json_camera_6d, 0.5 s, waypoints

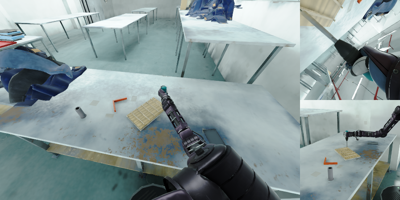R 123 -78 808, 51 -57 65, -86 -31 41, 0, tips 14 38 101, 17 43 103, 4 39 101, -10 40 101, -23 53 92. Base. Head -34 44. Camera 693, 0 -71 -70
{"arm": {"position": [0.123, -0.078, 0.808], "rotation": [0.032, 0.764, 0.644, -0.861, -0.306, 0.406], "gripper": 0.000, "thumb": [0.014, 0.038, 0.101], "index": [0.017, 0.043, 0.103], "middle": [0.004, 0.039, 0.101], "ring": [-0.010, 0.040, 0.101], "little": [-0.023, 0.053, 0.092]}, "base": [0.000, 0.000, 0.000], "head": [-0.594, 0.776]}

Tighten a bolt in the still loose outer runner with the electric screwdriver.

{"arm": {"position": [0.124, -0.077, 0.810], "rotation": [0.032, 0.763, 0.646, -0.861, -0.307, 0.406], "gripper": 0.000, "thumb": [0.020, 0.058, 0.091], "index": [0.016, 0.024, 0.092], "middle": [0.004, 0.039, 0.101], "ring": [-0.010, 0.039, 0.100], "little": [-0.023, 0.052, 0.091]}, "base": [0.000, 0.000, 0.000], "head": [-0.594, 0.776]}
